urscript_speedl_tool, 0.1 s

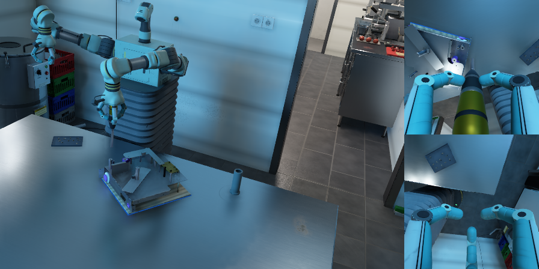R -718 673 1938, -1 100 1, -76 -1 66, 36, tips 0 -26 133, 23 13 133, -22 13 133. L -295 745 1499, 0 100 8, -98 -2 18, 28, tips 0 23 132, 19 -11 132, -19 -11 132. Base. Camera 1025, 5 46 89, 99 -11 0

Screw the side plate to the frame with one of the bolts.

speedl(in_tool([0.011, 0.045, 0.013, 0.04, -0.01, 0.00]), a=5) # right
rq_move(190) # right
set_thumb([0.000, 0.000, 0.000]) # right
set_index([0.000, 0.000, 0.000]) # right
set_middle([0.000, 0.000, 0.000]) # right
speedl(in_tool([-0.013, 0.041, -0.009, 0.04, 0.01, 0.00]), a=5) # left
rq_move(231) # left
set_thumb([0.000, 0.000, 0.000]) # left
set_index([0.000, 0.000, 0.000]) # left
set_middle([0.000, 0.000, 0.000]) # left
set_base([0.001, -0.214, -0.40])
